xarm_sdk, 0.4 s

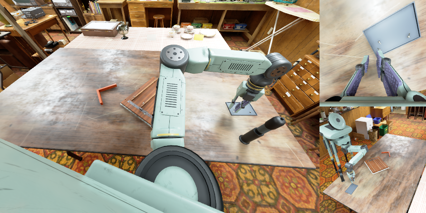R 683 -252 818, -1 0 -100, -16 -99 0, 20. Base. Head 19 53. Camera 226 24 1285, 56 19 -80, 32 -95 0
arm.set_servo_cartesian([682.5, -252.0, 818.4, 180.0, 0.4, -9.4])
arm.set_gripper_position(142)
base.move(0.0, 0.0, 0.0)
head.move(18.7, 53.4)

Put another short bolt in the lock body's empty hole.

arm.set_servo_cartesian([714.4, -337.8, 812.7, 180.0, 0.1, -18.2])
